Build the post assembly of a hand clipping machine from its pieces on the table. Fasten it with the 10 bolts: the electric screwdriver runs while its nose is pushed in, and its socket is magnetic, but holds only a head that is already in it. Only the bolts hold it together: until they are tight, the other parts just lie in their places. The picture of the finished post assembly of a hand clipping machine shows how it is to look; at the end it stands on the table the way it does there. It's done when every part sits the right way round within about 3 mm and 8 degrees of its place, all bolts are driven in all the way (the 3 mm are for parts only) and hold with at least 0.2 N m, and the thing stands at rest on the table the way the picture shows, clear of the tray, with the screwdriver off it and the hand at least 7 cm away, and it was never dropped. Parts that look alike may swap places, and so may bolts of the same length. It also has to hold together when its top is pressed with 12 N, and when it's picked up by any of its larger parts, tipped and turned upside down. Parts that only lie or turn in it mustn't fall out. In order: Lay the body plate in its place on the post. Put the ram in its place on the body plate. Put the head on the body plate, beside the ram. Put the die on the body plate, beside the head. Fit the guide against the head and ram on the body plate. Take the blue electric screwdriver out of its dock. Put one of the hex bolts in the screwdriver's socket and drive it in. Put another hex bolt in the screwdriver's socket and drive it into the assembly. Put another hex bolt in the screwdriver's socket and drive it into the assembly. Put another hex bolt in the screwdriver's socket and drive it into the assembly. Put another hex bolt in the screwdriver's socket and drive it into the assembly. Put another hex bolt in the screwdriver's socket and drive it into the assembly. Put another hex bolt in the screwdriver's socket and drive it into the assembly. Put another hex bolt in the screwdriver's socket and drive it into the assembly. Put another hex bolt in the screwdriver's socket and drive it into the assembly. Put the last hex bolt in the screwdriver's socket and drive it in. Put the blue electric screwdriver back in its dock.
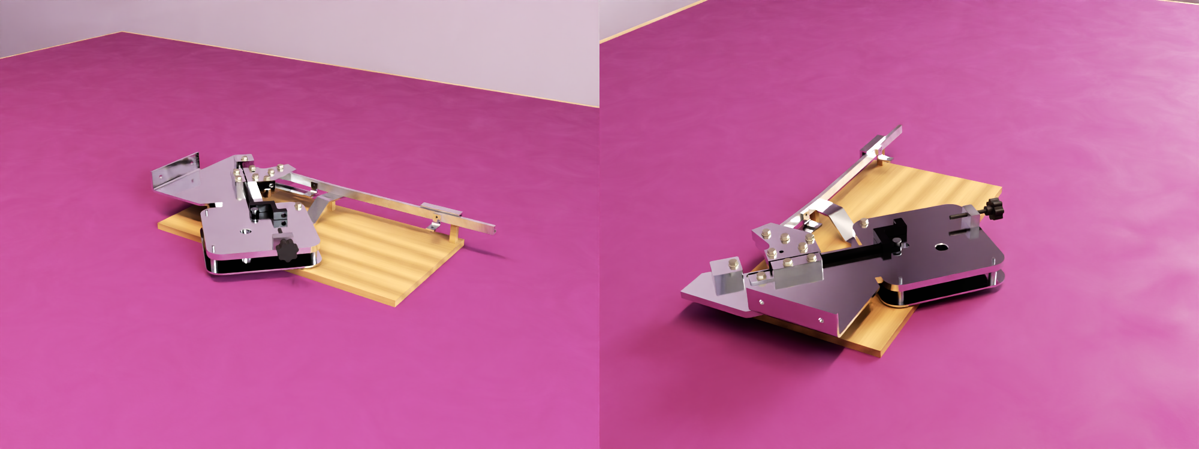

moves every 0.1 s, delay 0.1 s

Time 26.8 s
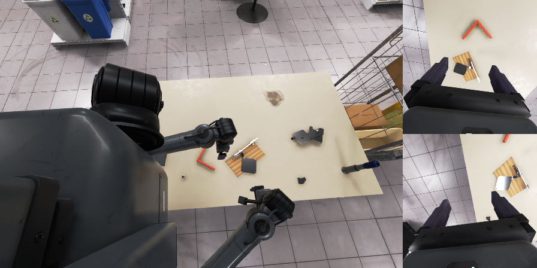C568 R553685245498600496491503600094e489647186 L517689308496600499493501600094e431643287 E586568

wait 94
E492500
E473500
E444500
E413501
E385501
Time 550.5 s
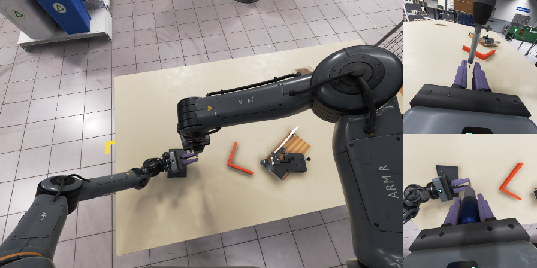C569 R491660298496600502596503528035e554552288 L492697295596506527527500404016e396624250 E500569

R500494500
R500489500
R501484500
R501484499
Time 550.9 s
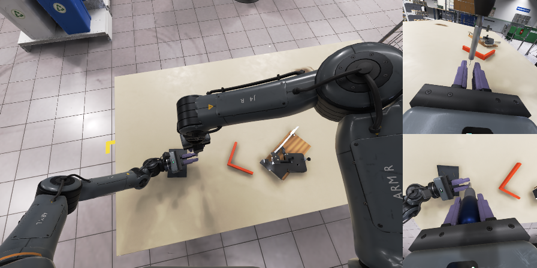C569 R491657298496600502596503528035e555551288 L492697295596507527527500404016e396624250 E500569

R501488497
R501493497
hold
hold
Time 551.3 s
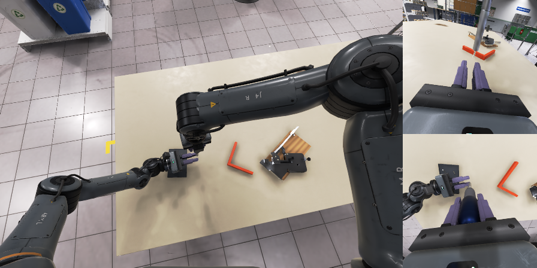C569 R491653297496600502596503528035e556548288 L492698295596507527527500404016e396624250 E500569

hold
hold
hold
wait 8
R502498500 L499499500
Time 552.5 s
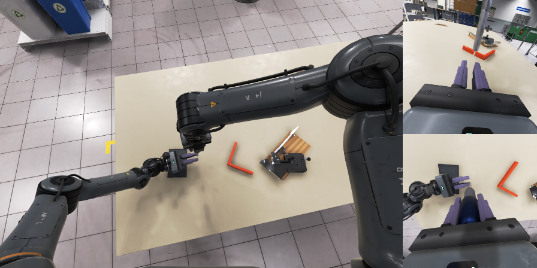C569 R491653297496600502596503528035e556548288 L492697295596507527527500404016e396624250 E500569

R507498500500501500500 L498497499
R516498501500503500500 L495494498
R531500502500505500500e526495498 L490488498
R542501502500506500500 L486486498500500504500
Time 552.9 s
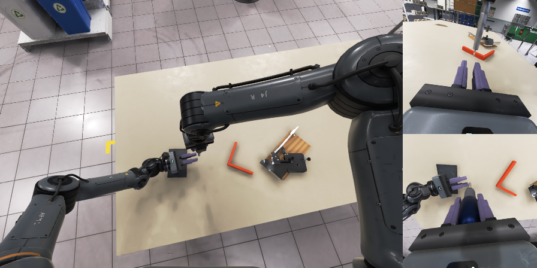C569 R495652297496600502597503526035e560547288 L491696294596507527527500404016e395623250 E500569

R546501503500507500500 L483492498501500514500
R546500504500508499500 L482500498502499524503
R547501504500508499500 L482505499502499529500
R548502504500508500500e540498488 L484509499501500530500
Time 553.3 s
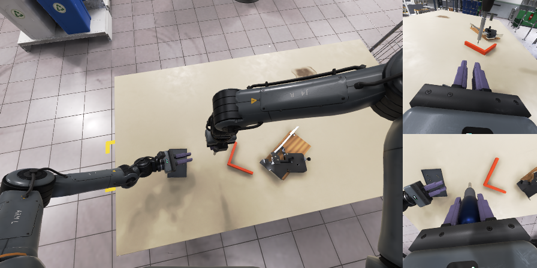C569 R514653298496600503599503515035e577546285 L484693293593525528528507404016e384610254 E500569

R548502502499507500500 L486511499500502530500e491474510
R548501502500507500500 L486511498499502530493
R549502500500508500500 L483510497499503530500
R549501501500508500500e545513476 L483508499499504530500
